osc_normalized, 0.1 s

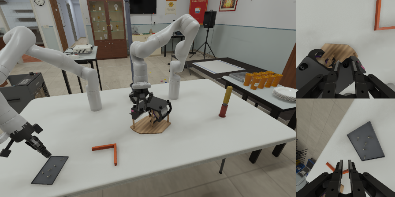R 596 -500 899, 14 41 -90, -71 -59 -38, 13. L 430 -37 959, 1 -1 -100, -14 -99 0, 30. Camera 1146 -181 1410, -85 22 -49, 25 97 -1

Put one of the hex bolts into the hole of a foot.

[-0.006, -0.012, -0.024, -0.041, 0.021, -0.021, 0.68, 0.000, 0.000, 0.023, 0.000, 0.000, 0.000, 0.30]
